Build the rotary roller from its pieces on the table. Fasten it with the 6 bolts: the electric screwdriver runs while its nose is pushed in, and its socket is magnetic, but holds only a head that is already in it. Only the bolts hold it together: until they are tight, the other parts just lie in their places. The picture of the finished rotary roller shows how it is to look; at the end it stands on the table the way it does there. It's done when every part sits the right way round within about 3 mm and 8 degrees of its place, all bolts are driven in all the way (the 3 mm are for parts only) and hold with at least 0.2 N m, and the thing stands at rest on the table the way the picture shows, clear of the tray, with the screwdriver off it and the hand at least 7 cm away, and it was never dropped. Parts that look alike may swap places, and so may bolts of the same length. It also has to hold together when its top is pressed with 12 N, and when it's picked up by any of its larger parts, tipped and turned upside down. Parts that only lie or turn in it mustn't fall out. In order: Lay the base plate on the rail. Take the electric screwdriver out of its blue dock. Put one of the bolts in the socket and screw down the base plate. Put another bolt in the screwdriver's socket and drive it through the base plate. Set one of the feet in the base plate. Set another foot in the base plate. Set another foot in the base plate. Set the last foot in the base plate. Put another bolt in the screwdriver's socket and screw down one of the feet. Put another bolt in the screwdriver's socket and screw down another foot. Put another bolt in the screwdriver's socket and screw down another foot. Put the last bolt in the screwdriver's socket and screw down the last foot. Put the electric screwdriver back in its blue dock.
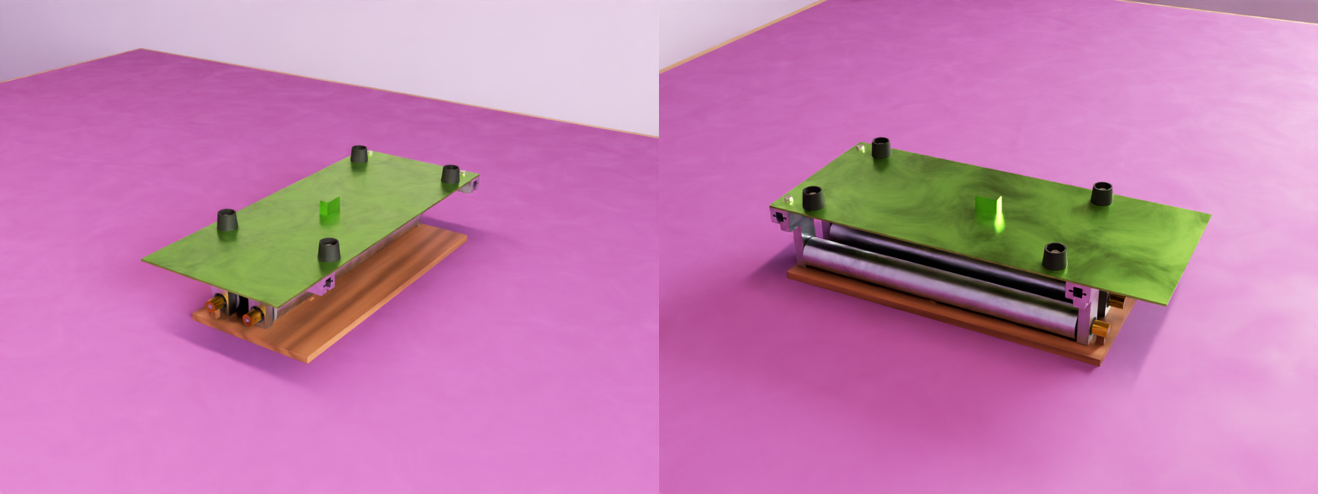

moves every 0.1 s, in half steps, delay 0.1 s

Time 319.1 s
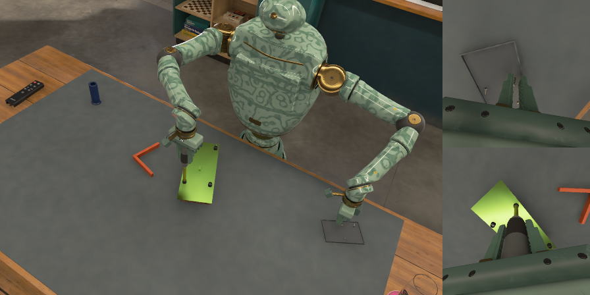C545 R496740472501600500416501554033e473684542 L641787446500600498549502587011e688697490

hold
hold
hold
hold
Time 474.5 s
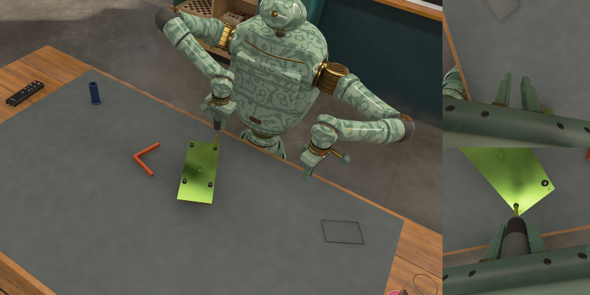C545 R525741518502600501416501554033e471652557 L599729449500600502426501433018e666685471

R500506500
hold
hold
hold
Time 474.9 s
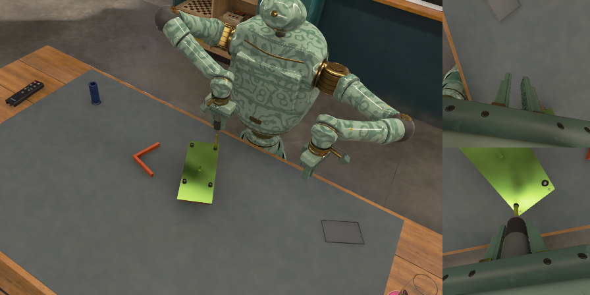C545 R525741518502600501416501554033e470653557 L599729449500600502426501433018e666685471

R500508502
hold
hold
hold
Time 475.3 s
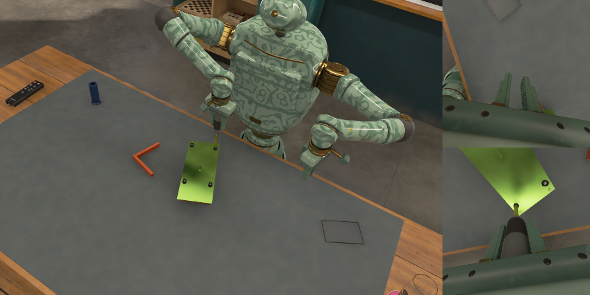C545 R525741518502600501416501554033e470653557 L599729449500600502426501433018e666685471

hold
hold
hold
Re517482497
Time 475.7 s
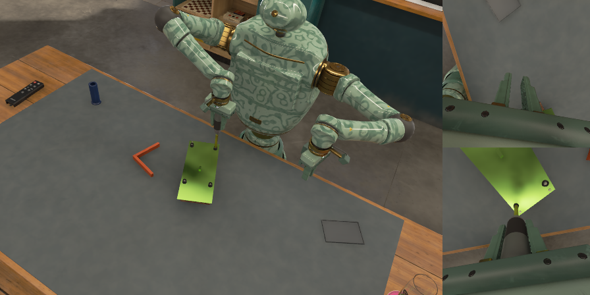C545 R525741518502600501415501553033e470653557 L599729449500600502426501433018e666685471

hold
hold
hold
hold
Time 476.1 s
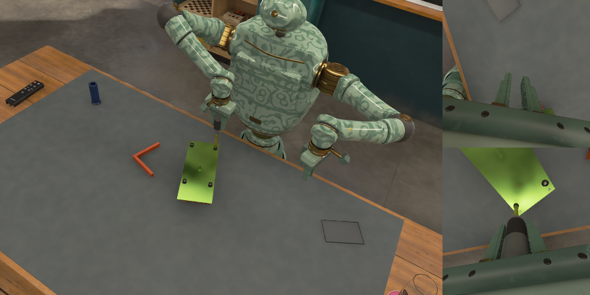C545 R525741518502600501416501554033e472650557 L599729449500600502426501433018e666685471

hold
hold
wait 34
R500504500
R500500500
